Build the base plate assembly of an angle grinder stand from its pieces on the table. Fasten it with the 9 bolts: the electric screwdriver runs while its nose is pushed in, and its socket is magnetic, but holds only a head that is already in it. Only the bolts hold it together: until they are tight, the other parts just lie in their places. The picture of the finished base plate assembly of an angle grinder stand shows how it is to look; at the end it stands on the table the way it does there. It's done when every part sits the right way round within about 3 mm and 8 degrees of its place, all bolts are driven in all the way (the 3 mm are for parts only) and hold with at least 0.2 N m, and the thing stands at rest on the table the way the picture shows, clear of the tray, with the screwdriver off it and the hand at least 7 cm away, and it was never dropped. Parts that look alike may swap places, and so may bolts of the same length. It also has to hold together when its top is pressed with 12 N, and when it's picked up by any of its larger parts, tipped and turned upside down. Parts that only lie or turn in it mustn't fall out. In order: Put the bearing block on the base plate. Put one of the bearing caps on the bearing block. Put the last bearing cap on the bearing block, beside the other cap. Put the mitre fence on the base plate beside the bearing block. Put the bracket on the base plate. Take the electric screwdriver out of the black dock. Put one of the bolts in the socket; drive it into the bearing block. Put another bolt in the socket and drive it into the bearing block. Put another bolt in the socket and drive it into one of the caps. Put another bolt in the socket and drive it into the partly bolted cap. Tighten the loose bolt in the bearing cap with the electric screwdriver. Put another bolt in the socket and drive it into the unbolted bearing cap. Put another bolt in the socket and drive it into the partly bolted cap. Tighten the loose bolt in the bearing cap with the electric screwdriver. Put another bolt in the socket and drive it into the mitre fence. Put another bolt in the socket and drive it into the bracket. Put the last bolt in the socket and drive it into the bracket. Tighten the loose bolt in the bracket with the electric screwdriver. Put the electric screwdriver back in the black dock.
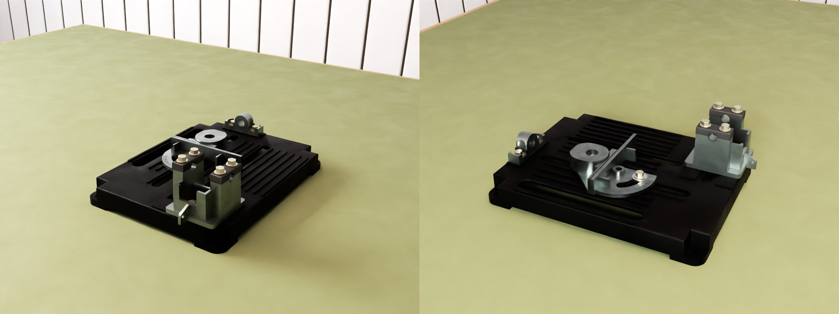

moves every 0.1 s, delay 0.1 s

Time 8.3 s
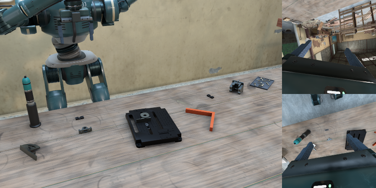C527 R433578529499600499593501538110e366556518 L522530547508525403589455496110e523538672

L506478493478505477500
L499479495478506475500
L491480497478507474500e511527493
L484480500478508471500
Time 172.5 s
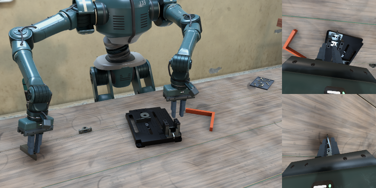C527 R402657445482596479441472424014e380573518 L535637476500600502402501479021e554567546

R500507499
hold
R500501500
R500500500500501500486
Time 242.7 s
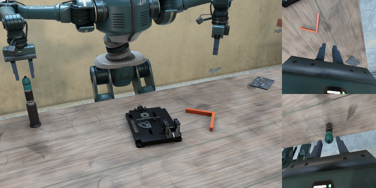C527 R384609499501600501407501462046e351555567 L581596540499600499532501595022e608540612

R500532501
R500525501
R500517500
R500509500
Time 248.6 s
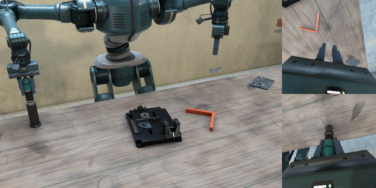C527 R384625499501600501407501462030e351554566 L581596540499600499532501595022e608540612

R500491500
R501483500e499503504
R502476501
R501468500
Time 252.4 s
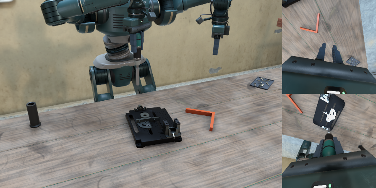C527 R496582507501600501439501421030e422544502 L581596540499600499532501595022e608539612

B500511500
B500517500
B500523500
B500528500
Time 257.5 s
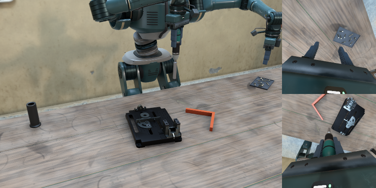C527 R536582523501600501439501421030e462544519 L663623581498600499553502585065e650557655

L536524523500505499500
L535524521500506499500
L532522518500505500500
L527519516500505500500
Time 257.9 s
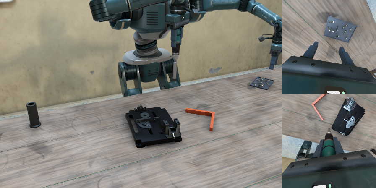C527 R536582523501600501439501421030e462544519 L676632589499600499559501581070e649559657

L519514512
L511509508500502499500
L505504503
hold
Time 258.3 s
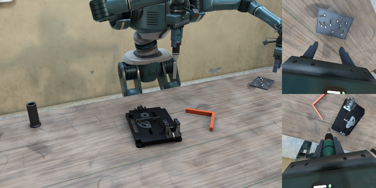C527 R536582523501600501439501421030e462544519 L683638594499600499563501578070e649560656

hold
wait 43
L500500500500500500503
L500502502
L499504504500500500486
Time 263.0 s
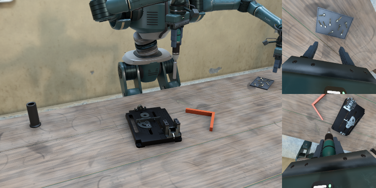C527 R536582523501600501439501421030e462544519 L683638594499600499563501578071e649560656

L498506507
L498508508500500500472
L498510510
L497511511500500500476
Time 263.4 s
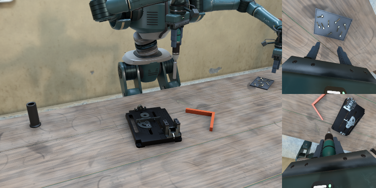C527 R536582523501600501439501421030e462544518 L682640596499600499563501578053e649560658

L497513512
L497515512500500500481
L496516512
L496517512501500500490
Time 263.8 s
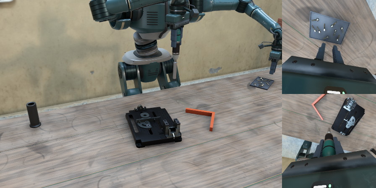C527 R536582523501600501439501421030e462544519 L681645601499600499562501578020e648561661

L498519510
L499519508500500500500
L498516506
L498511504
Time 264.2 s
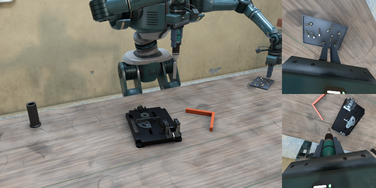C527 R536582523501600501439501421030e462544518 L680654605499600500563501578010e648562661

L499506502
hold
hold
hold
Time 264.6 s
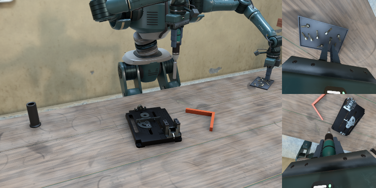C527 R536582523501600501439501421030e462544519 L680656606499600500562501578010e648562661

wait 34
L499501501500501500500
L498503501500502500500
L496506502500504500500
L494507503500506500500
L495508503500505500500
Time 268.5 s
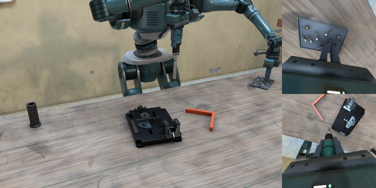C527 R536582523501600501439501421030e462544519 L679658607499600500565501576010e648562661

L498510502
L500509501500501500500
L500507500
L499504500
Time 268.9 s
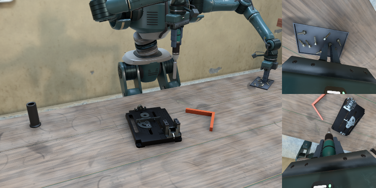C527 R536582523501600501439501421030e462544518 L678661608499600500568501573010e648562660

L499504500500500500490
hold
L500504501
hold
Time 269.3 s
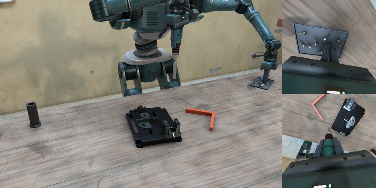C527 R536582523501600501439501421030e462544518 L678661607500600500569500573004e648562660

hold
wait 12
R505501502 L500501501
R512502505 L499498500
R523504510 L493491496499499501500
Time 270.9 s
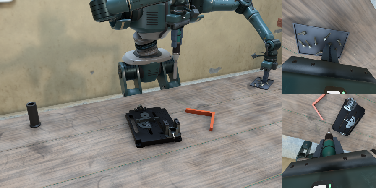C527 R537583524501600501439501421030e463544518 L678661608499600500569500573004e648563660

R532506514 L486484490498497502500
R539510516 L476481483496493506500
R541513517 L467482478495489510500
R538514515 L460485474493486513500
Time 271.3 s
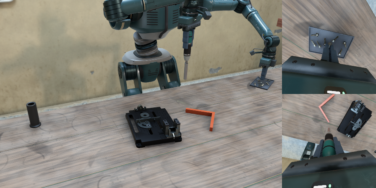C527 R551586530500600501439501421030e475544519 L670655602494600495563508577004e647562663

R532514513 L455487471492483516500
R522511509 L453488471492483517500
R512507505 L453489471493483518500
R504503502 L452491472494484518500
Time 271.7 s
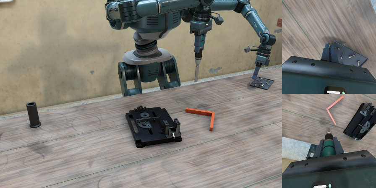C527 R563591534500600501439501421030e489546521 L652649590475595482539528588004e647562664

L452492471495485517500
L453492470496486517500
R500499500 L453492470496487517500
L454492471497488517500
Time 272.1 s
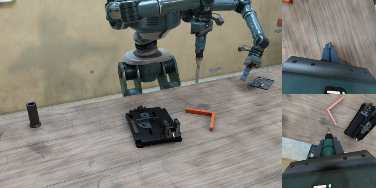C527 R563592535501600501439501421030e490547521 L629645576455583467507540591004e648562660

L454493472497488518500
L454494471498489518500
L454495470499489518500
L455494470499490519500
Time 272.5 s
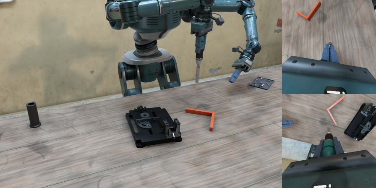C527 R563592535501600501439501421030e490547521 L613642566443571458485541590004e650563654

L455494471499490519500
L455493472500491520500
L454493473501491521500e500518472
L454493472501492522500
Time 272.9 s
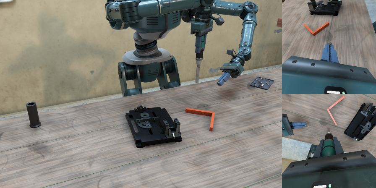C527 R563592535501600501439501421030e490547521 L594640554432553449461533586004e651568642

L454493471501493523500
L456493471501493523500
L458494472502494523500
L464495476502495519500
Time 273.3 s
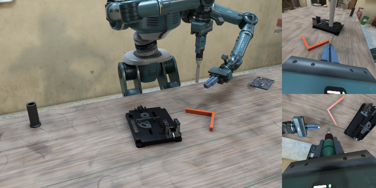C527 R563592535501600501439501421030e490547521 L575637542424530443444514582004e649581631

L471496480501497514500
L481497486500498508500
L489498492500499504500
L495499497
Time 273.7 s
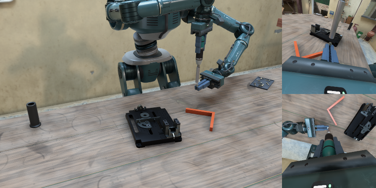C527 R563592535501600501439501421030e490547521 L564636534422517440439502580004e643593625

hold
hold
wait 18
R500502500
R499505501
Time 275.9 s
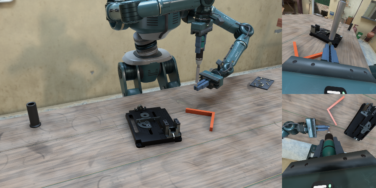C527 R563592535501600501439501421030e490547521 L564636534422517440439502579004e643594624

R498507501
R498508501
R499508500
R500507500
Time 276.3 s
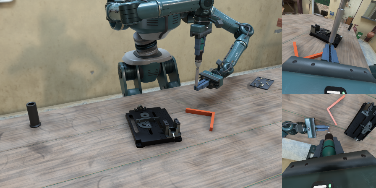C527 R563595535501600501439501421030e489548521 L564636534422517440439502579004e643594624

R500507500
R500507500
hold
hold
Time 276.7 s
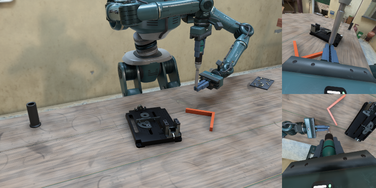C527 R563597535501600502439502421030e489550520 L564637534422518440439502579004e643594624

hold
R499502501 L500497500499500501500
R499500500
R499498500
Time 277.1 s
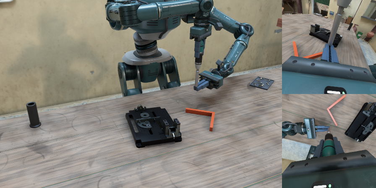C527 R563597535501600501439502421030e489550520 L564636534422517440440502580004e643594624

R499498500 L501499500
hold
hold
hold
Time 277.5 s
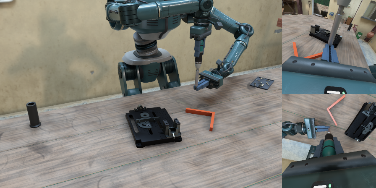C527 R563596535501600501439502421030e489549520 L564636534422517440440502580004e642594624

hold
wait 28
L500500500500500500514
L500500500500500500506
hold
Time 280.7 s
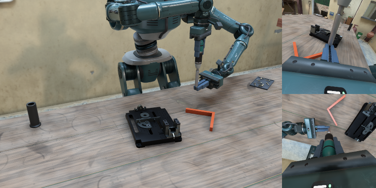C527 R563597535501600501439501421030e489549520 L564636534422517440439502580012e642594624

R500497500 L502499502
R500495500 L505499504
R498491496 L512499509501500500500e505489508
R494488491 L521499515502500500500
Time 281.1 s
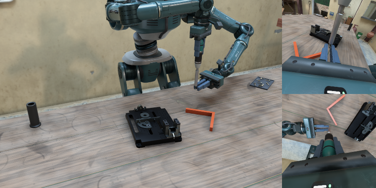C527 R563596535501600501439501421030e489549521 L565636535422517440439502580009e643594625

R487487481 L531500521507499500500
R481490471 L537504526513497499500
R475492463 L542504528518496499500
R471495459 L544505530523495499500
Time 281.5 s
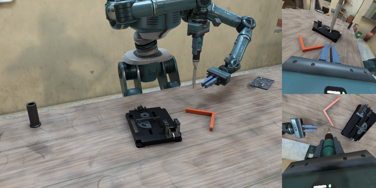C527 R556591525501600501439501421030e480547519 L579636544424526440437492577009e649580636

R471496456 L545506531525493498500
R472498455 L544507531525492498500
R472499455 L544508530524491498500
R472501455 L544507529523491497500
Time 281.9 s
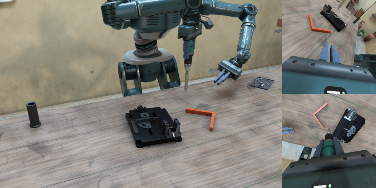C527 R544590507501600502439502421030e469548518 L598639557431547446429468563009e651567647

R472502455 L544506529522490497500
R472504456 L545506530521489497500
R474507460 L547507530520489496500
R477511464 L548508530520488496500
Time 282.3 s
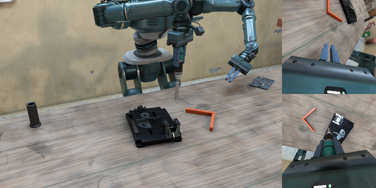C527 R532592488501600502439502421030e463550517 L617642570441566453419455539009e649563659

R483511473 L548508530519487496500
R489508484 L547509530518487495500
R495503493 L546509530518486494500
L546510530518485494500
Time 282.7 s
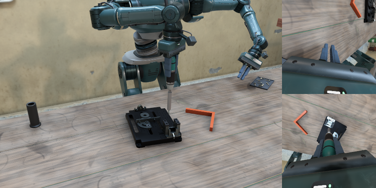C527 R526596479501600502439502421030e462552517 L634645581452579462413453514009e647562664

L546509529517484493500
L547508529517483492500
L547507529517481491500e498502505
L547507530517479490500
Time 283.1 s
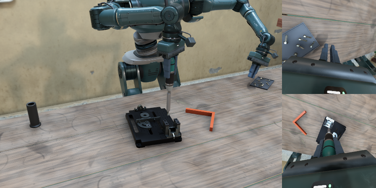C527 R525596478500600501439501421030e461552517 L657649595470592476409465478009e645561668

L546510530516478489500
L544512529515478488500
L538513526513481488500
L531511521511484490500
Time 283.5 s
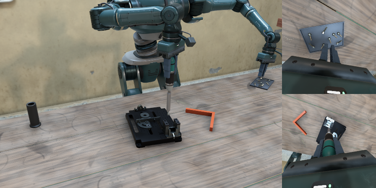C527 R525596478500600501439501421030e462552517 L676653608491599491418488444009e645562668

L522508515507489493500
L513506509504494496500
L506504504501497498500
L502501501500499499500
